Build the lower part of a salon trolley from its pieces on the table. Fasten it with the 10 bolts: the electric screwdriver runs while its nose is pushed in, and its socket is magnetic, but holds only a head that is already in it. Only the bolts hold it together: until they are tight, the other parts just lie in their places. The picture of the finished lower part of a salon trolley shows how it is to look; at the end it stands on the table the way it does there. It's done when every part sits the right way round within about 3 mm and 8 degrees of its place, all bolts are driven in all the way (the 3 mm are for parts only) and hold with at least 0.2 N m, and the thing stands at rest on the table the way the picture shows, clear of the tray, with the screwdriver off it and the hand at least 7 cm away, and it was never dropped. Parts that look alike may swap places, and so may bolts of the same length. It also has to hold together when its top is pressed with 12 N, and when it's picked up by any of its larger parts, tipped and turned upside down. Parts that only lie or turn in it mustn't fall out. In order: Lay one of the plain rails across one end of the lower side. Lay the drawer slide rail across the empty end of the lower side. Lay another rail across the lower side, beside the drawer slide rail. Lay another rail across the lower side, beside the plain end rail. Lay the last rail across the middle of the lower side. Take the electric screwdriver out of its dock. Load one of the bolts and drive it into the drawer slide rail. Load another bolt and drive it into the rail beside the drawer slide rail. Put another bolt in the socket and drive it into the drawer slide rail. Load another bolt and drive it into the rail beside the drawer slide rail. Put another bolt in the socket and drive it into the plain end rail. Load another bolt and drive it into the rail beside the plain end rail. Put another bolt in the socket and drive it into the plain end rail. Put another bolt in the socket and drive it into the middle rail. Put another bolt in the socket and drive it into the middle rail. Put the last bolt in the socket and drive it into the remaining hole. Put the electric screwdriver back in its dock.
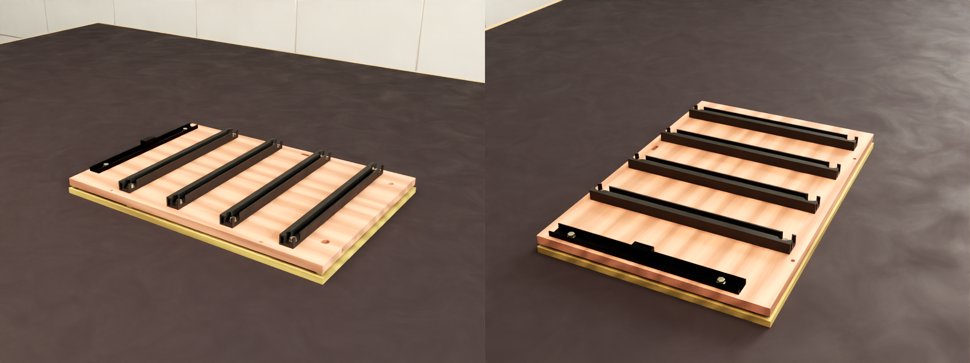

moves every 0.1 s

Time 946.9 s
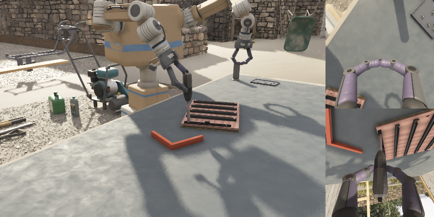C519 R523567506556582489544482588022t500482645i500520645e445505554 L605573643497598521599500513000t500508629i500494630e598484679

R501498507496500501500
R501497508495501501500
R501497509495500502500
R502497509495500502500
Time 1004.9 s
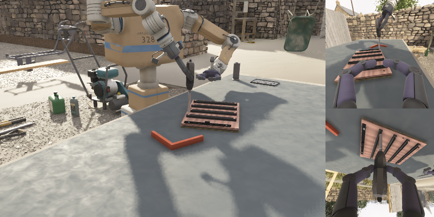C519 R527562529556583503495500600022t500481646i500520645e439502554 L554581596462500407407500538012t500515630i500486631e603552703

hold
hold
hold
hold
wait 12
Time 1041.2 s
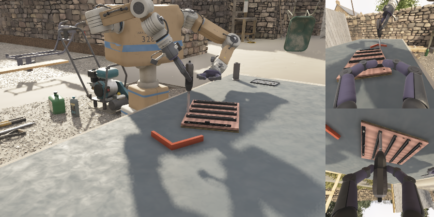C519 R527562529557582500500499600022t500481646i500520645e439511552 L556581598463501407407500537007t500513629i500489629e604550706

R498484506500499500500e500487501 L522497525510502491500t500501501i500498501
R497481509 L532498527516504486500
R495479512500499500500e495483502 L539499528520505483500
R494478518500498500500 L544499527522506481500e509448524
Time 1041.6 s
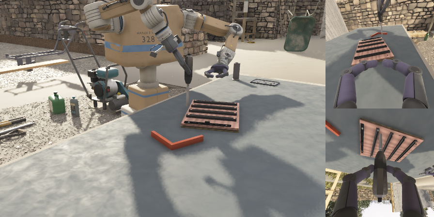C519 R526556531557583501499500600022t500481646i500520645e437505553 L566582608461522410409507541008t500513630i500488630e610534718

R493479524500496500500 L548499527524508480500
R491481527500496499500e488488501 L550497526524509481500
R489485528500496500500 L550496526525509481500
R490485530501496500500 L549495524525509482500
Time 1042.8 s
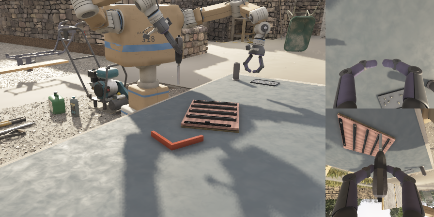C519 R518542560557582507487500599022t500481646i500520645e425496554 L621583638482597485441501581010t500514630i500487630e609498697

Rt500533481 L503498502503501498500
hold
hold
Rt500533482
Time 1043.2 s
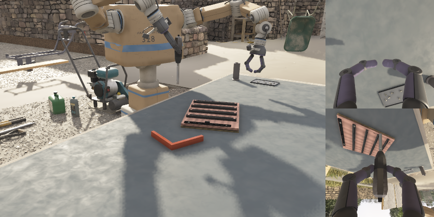C519 R517541561557582508487500599022t500482645i500521645e425496554 L623583639483598488442500582010t500514630i500487630e609498695

hold
hold
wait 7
B498504498
B495511495
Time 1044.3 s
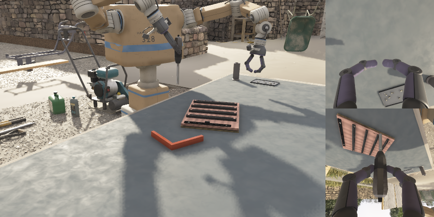C519 R517542561557582508487500599022t500482645i500521646e425496555 L623583639483598488442500582010t500514630i500487630e609498695

B491519491
B487528487
B484536484
B481543481
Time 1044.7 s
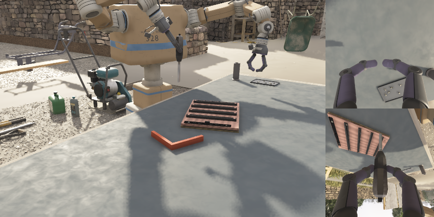C519 R519542572557582505491500600022t500482645i500521646e427496568 L628583646483598489446500584010t500514630i500487630e615498701

B478549478
B476553476
B474558474
B475558474
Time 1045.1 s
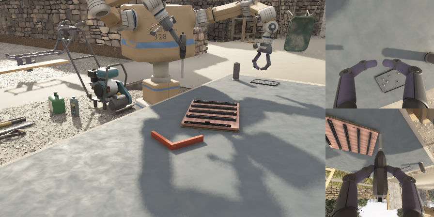C519 R524541592557582501498500600022t500482645i500521646e431496592 L638583657482598490452500588010t500514630i500487630e629498713

B474560473
B474558474
B474557475
B476553476
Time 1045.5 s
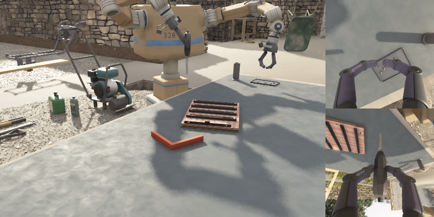C519 R532541612557582497506500600022t500482645i500521646e439496620 L650583668481598491459500591010t500514630i500487630e645498724

B479548479
B481543481
L498499500 B484536484
B488527488
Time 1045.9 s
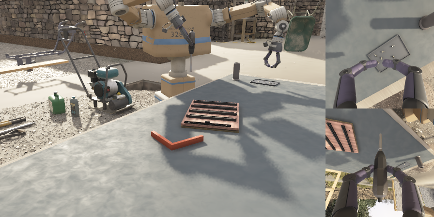C519 R538541625557582494511500599022t500482645i500521646e445496640 L658583676481598492463500593010t500514630i500487630e657498732

B491519492
B495509496
hold
hold
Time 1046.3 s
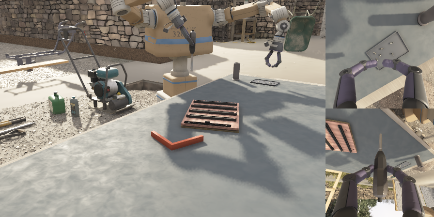C519 R538542628557582493512500599022t500482645i500521646e447496645 L660583677481598493464500593010t500514630i500487630e660498734

hold
hold
hold
hold
hold
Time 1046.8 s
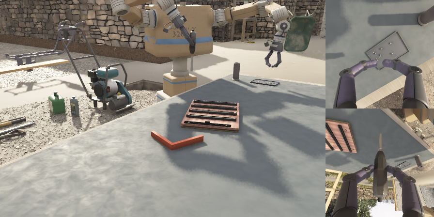C519 R538542628557582493512500599022t500482645i500521646e447496645 L660583677481598493464500593010t500514630i500487630e660498735

hold
hold
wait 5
L499498501
L500492501
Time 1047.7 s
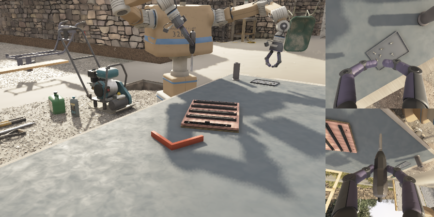C519 R538542628557582493512500599022t500482645i500521646e447496645 L660583677481598493464500593010t500514630i500487630e660498735

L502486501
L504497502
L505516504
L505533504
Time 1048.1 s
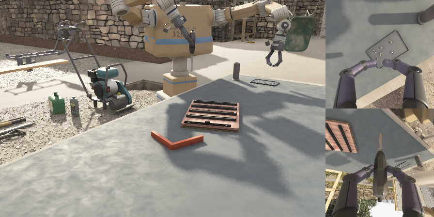C519 R538541628557582493512500599022t500482645i500521646e447496645 L661582677481598493464500593010t500514630i500487630e661498734

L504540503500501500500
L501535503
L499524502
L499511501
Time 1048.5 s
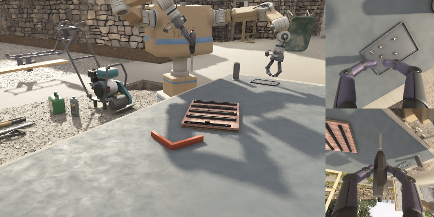C519 R538542628557582493512500599022t500482645i500521646e447496645 L663598678480598494465499594010t500514630i500487630e661507733

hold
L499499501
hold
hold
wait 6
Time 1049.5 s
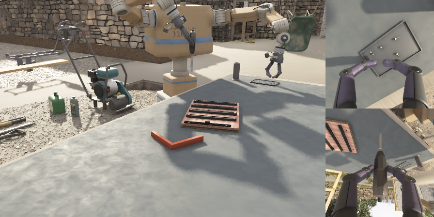C519 R538542628557582493512500599022t500482645i500521645e447496645 L663599678481598493465500594010t500514630i500487630e661507733

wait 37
Rt500532482
hold
hold
hold
hold
hold
hold
hold
hold
hold
hold
hold
hold
hold
hold
hold
hold
hold
hold
hold
hold
hold
hold
hold
hold
hold
hold
hold
hold
hold
hold
hold
hold
L499493501
L499484501
L496477506500494500500
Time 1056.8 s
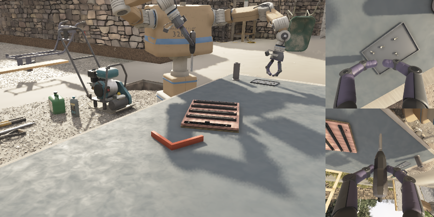C519 R538542628557582493512500599022t500482645i500521645e447496645 L662596678481598493465500594010t500514630i500487630e662506733

L491473515500484499500
L486483524500474500500
L484505529500469501500
L487521524500474501500
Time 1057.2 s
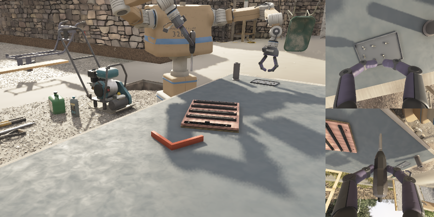C519 R538541628557582493512500599022t500482645i500521645e447496645 L657593688485598486433500574010t500514630i500487630e667505748

L493525514500486501500
L497519506
L499508502500499500500
hold
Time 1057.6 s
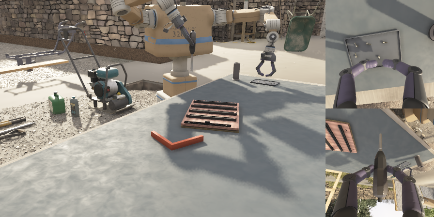C519 R538542628557582493512500599022t500482645i500521646e447496645 L656600690486598485427500569010t500514630i500487630e669510751

hold
hold
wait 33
L500500501
L500504500
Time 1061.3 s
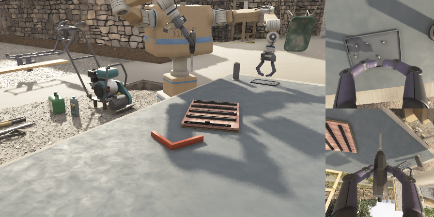C519 R538542628557582493512500599022t500482645i500521645e447496645 L657600690486598485427500569010t500514630i500487630e669510751

L500509500500501500500
L499513501
L499513501
L500511501
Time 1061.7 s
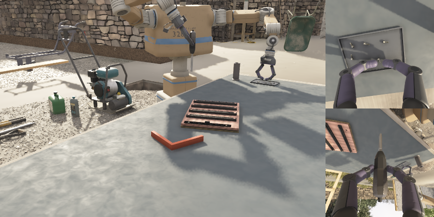C519 R538542628557582493512500599022t500482645i500521645e447496645 L657606690485598486428500569010t500514630i500487630e668513750

L500508500
L499504501
L499501500
hold
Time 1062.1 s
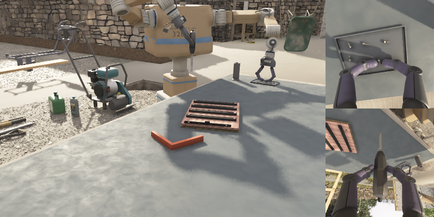C519 R538541628557582493512500599022t500482645i500521645e447496645 L657608690486598485428500569010t500513629i500487630e668514749

hold
Lt500500501
Li500499501
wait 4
Lt500501502
Lt500496501i500504501
hold
L499499501t500496500i500505500
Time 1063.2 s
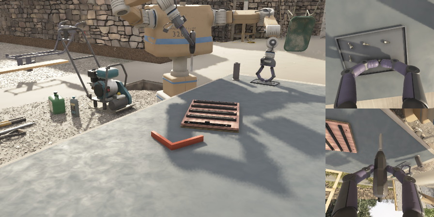C519 R538542628557582493512500599022t500482645i500521645e447496645 L657608689486598485428500569002t500509630i500490630e668514749

Lt500497500i500505500
Lt500499500i500502500
Lt500500499i500503498
Lt500497498i500506497
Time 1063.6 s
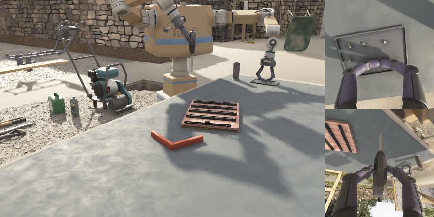C519 R538542628557582493512500599022t500482645i500521645e447496645 L657608690486598485428500569000t500508629i500493630e668514749

Lt500496498i500507496e500508499
hold
hold
L500499501
hold
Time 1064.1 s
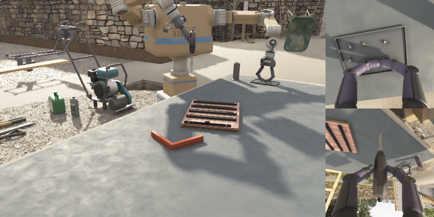C519 R538542628557582493512500599022t500482645i500521645e447496645 L657608690486598485428500569000t500508629i500494630e668516750

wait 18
Ri500455472
hold
hold
hold
hold
hold
hold
hold
R499495501 L499497501
R499491501 L499496501
R501486501 L499489500
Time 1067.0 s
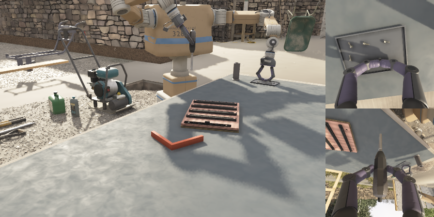C519 R538540628557582493512500599022t500481645i500521645e447495645 L657608690486598485428500569000t500508629i500494630e668516750

R503482501e506486504 L499481500
R506478500 L495474496498500502500
R508475499e512480505 L488470492496500504500
R513472498e517476506 L479468485492500507500
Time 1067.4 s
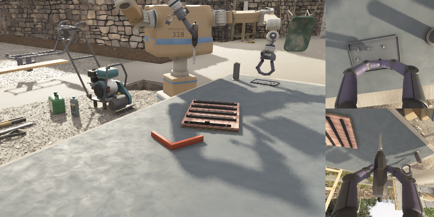C519 R542531627557582493512500599022t500481645i500521645e451488647 L654596687482597481428500569000t500507629i500494630e669513752

R517472497 L470471479489500510500
R521471496 L465475474487500512500
R523471495 L463478472487500513500e500502501
R524473495e532477510 L462481471486500513500
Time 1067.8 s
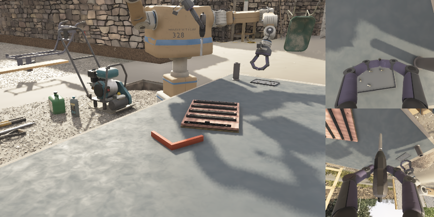C519 R551520625556582494512499599022t500482645i500521645e462480650 L639587675467587464428501569000t500507629i500494630e669512754

R525472495 L462483470486500514500e500509497
R526470496e535476514 L463483469485499514500
R526476496 L463487471486499513500e499517493
R524474496 L462481469485499513500
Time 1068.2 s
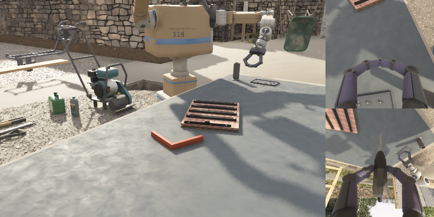C519 R563509623556582494512499599022t500481645i500521645e477470657 L623580661452571448427501568000t500507629i500494630e669515752

R520481496 L459484470486500514500
R516481496e536493516 L459482469485500513500
R513483497 L458484470485499513500
R510486498 L456484468485499513500
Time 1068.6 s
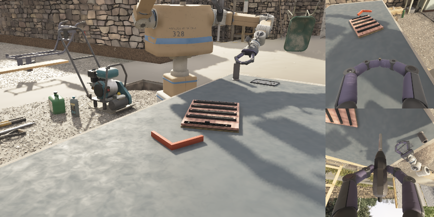C519 R570502621556582494512499599022t500482645i500521645e492466664 L605572648441549436427501568000t500507629i500494630e667522746

R507491499 L455486467485499513500
R503494500 L458486468486499513500
L461486469486499513500
L462486470486499513500e477528472
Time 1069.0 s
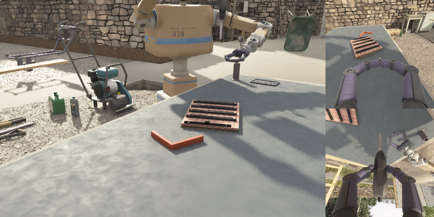C519 R572500620556582493512500599022t500482645i500521645e498467667 L588566634434524429426500568000t500507629i500494630e661534735

L460486469485499513500
L464488472487499511500
L470491476490499509500
L477493481493499506500
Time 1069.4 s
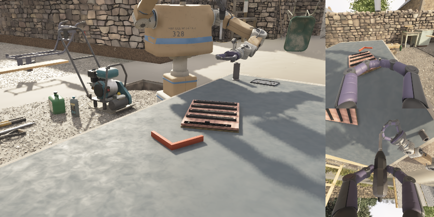C519 R572500620557582493512500599022t500482645i500521645e498467667 L575561622432502426426500568000t500507629i500494630e650544724

L483495486
L490497492
hold
L499499500
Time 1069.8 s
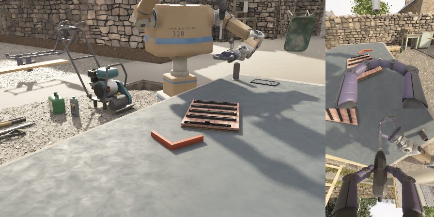C519 R572500620557582493512500599022t500482645i500521645e498467667 L571560619433500426426500567000t500507629i500494630e645546720

hold
hold
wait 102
R497503502500497500500 L500499501500503500500
R497512501500492499500 L500499501500507500500
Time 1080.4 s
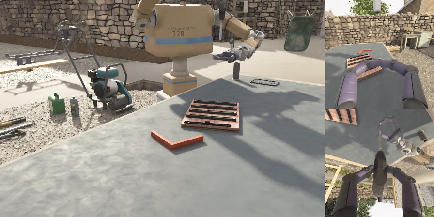C519 R572501620557582494511500599022t500482645i500521645e498467667 L572560619432501427427500568000t500507629i500494630e645546720

R497522500500487499500 L500499501500510500500
R497531499500482499500 L500499500500512500500
R497533500500483499500 L500500500500513500500e490500490
R497528501500491500500 L500499500500512500500
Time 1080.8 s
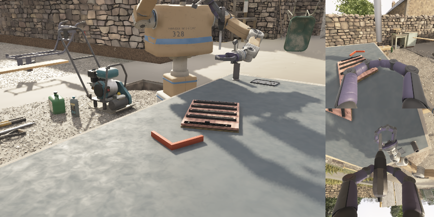C519 R572514620557582508487499599022t500482645i500520645e494472660 L572561619420500441441500580000t500507629i500494630e643545717

R497519503500497500500 L499499501500509500500
hold
hold
hold
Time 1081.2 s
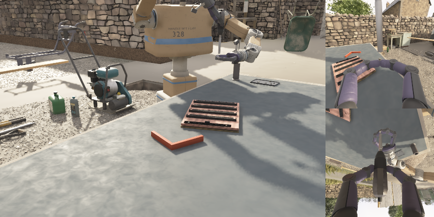C519 R571518620557582509486499599022t500482645i500520645e492474657 L571561619416500445445500584000t500507629i500494630e641544715

hold
hold
hold
hold
hold
hold
hold
hold
hold
hold
hold
hold
hold
hold
hold
hold
hold
hold
hold
hold
hold
hold
hold
Rt500532483
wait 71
L500497502
L500495503
